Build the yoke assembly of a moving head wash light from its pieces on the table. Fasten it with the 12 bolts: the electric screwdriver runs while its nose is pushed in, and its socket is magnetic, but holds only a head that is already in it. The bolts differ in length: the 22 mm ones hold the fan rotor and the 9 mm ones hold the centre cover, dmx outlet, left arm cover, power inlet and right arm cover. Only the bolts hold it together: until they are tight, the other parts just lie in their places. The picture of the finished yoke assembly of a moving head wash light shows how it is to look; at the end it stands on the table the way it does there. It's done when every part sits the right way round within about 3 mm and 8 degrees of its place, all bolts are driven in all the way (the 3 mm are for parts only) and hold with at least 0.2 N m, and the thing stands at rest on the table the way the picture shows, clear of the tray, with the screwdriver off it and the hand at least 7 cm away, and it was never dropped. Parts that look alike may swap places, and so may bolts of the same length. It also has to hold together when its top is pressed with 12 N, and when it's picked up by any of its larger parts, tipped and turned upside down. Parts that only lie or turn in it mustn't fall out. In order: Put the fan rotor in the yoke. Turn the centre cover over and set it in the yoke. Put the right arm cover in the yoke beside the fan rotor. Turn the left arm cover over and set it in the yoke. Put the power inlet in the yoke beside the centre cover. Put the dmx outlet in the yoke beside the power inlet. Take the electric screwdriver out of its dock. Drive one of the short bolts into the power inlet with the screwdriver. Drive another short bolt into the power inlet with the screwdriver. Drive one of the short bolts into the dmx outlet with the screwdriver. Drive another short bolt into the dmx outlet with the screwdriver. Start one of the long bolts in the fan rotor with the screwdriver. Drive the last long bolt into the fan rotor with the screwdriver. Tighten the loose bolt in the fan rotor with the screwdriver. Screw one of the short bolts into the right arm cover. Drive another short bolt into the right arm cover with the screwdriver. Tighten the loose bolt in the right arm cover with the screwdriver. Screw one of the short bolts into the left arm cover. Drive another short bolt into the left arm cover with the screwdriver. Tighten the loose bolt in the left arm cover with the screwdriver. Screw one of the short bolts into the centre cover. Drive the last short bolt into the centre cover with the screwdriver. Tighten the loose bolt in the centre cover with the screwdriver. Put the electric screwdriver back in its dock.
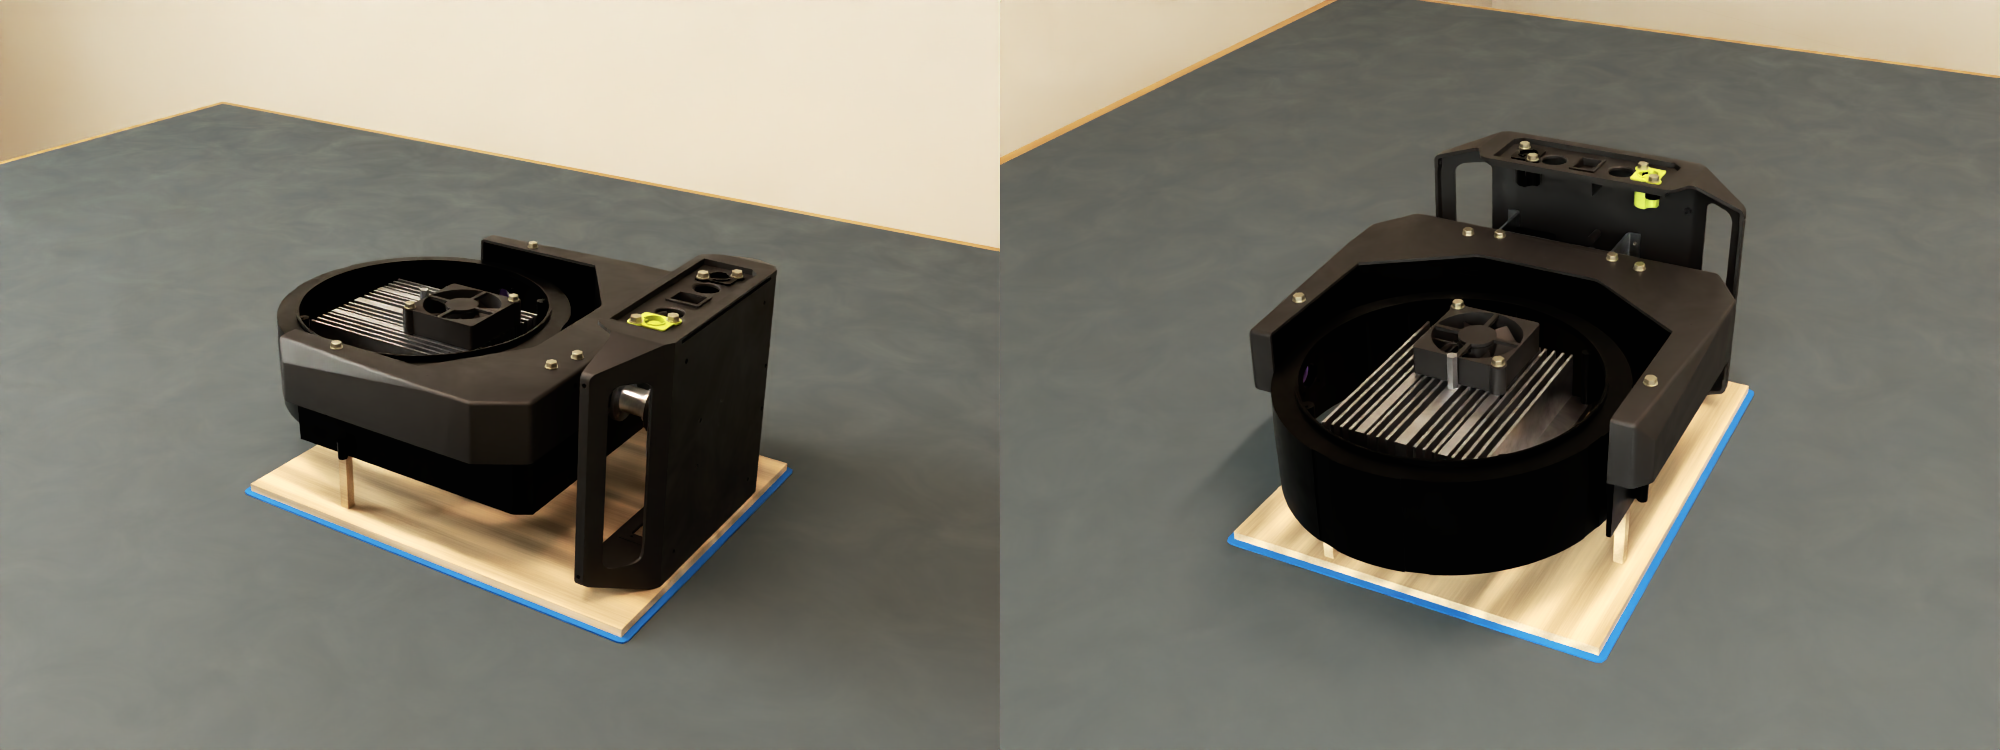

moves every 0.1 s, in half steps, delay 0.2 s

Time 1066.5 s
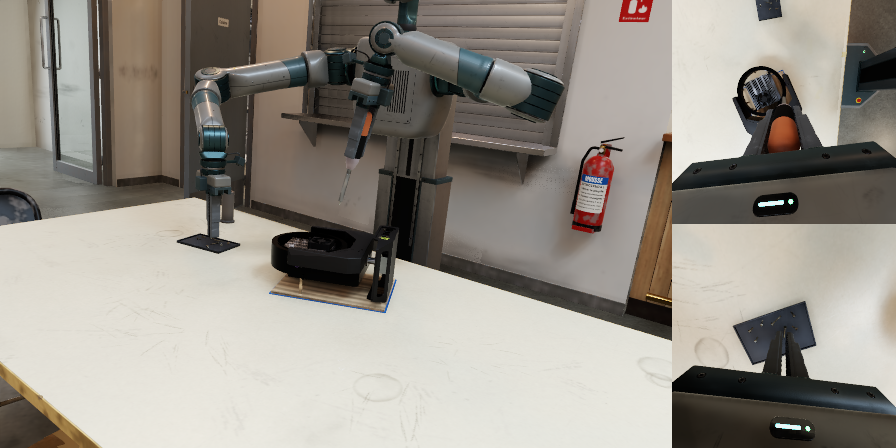C515 R425612610502600499559498420007e406512688 L518542565483598510544499590035e610498549

L589512464493462481500
L566512475495470487500
L546512486496478489500e524496506
L527508495
L513502500497494497500
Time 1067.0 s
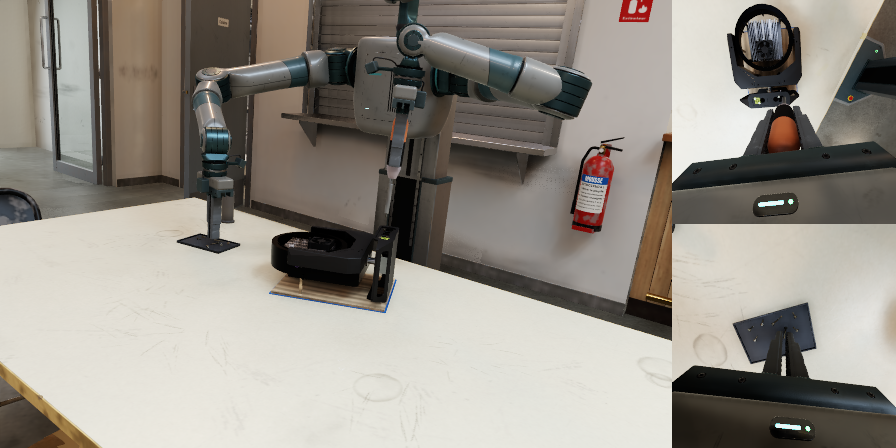C515 R425613610500600500562500422007e407512687 L541545556497600502512498599035e626496552

hold
L501496503
hold
hold
hold
hold
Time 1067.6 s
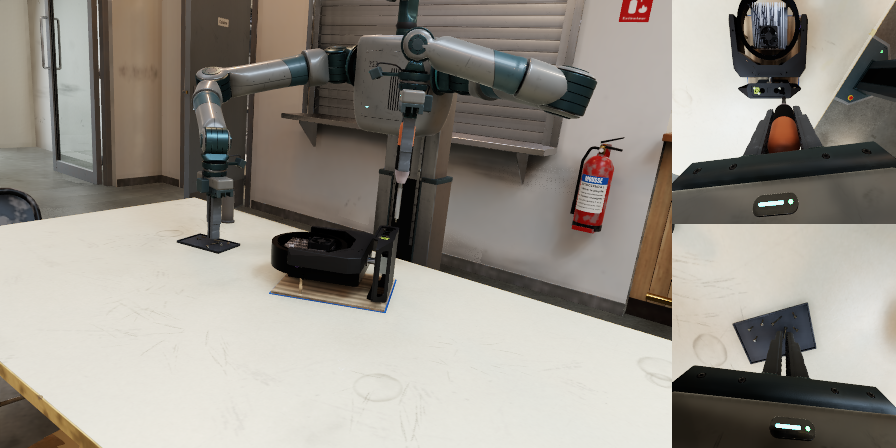C515 R425613610500600500562500422007e407512687 L543546555499600501507500600035e627496552

hold
hold
hold
hold
hold
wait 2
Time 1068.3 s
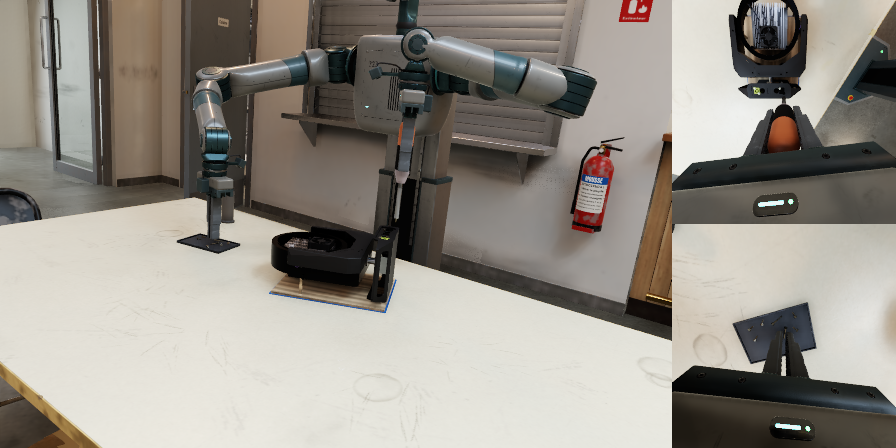C515 R425613610500600500562500422007e407512687 L543546555499600501507500600035e627496552

hold
hold
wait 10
R499502502
R500506500
R500512500
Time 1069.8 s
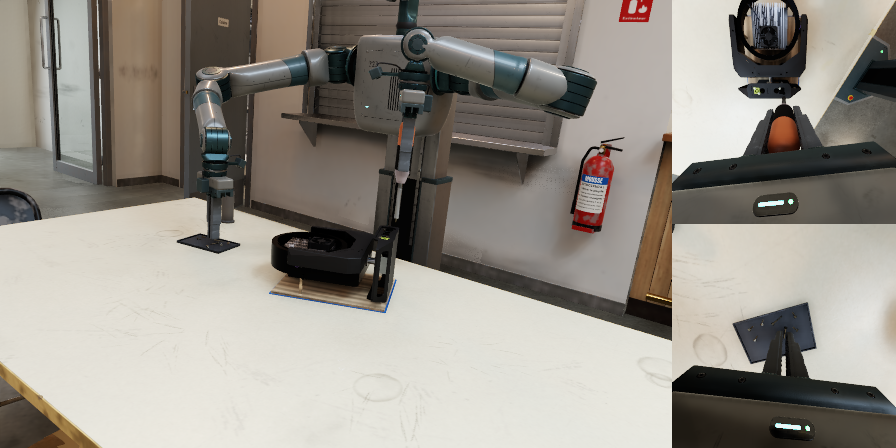C515 R425613610500600500562500422007e407512687 L543546555499600501507500600035e627496552

R500512500
R500512500
R500512500498498499500
R500510500
R499508502
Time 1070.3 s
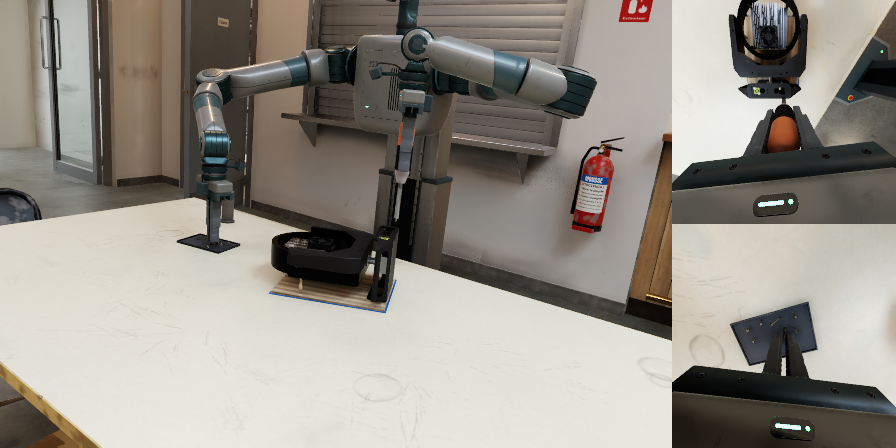C515 R425615610500600500562500422007e408514686 L543546555499600501507500600035e627496552

R499504502
R501504503
hold
hold
hold
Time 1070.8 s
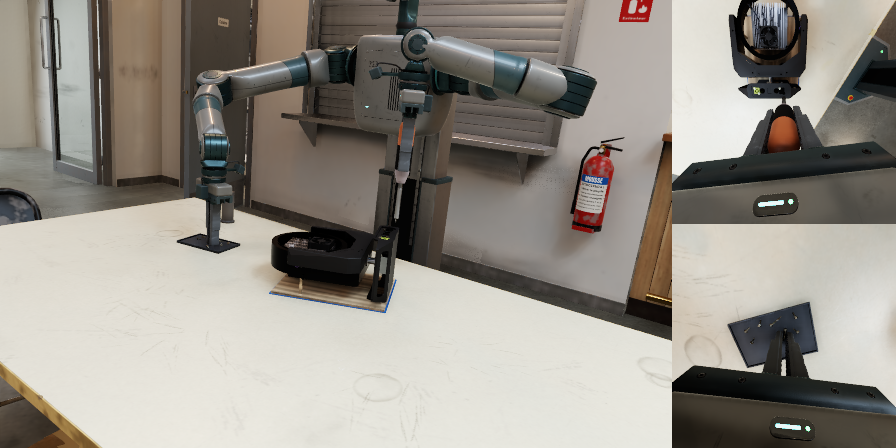C515 R425617610500600500563499422007e408515687 L543546555499600501507500600035e627496552

R499498502500500500493
hold
hold
hold
R501498503
